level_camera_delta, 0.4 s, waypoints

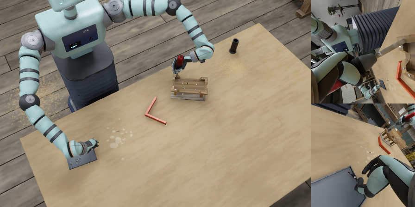R -331 1464 606, 0 100 -1, 71 0 70, 5, tips 15 26 90, 15 52 92, 6 37 62. L 105 1295 985, -47 57 -68, 85 8 -52, 0, tips 14 -36 101, 17 -41 104, 5 -35 101. Base. Camera 1492, 0 86 52, 100 0 0

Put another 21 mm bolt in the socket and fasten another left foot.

R499500500500500500499t500501500i500499500m500500500 L510510478524500509500t501479489i498521487m500503498 B500499500
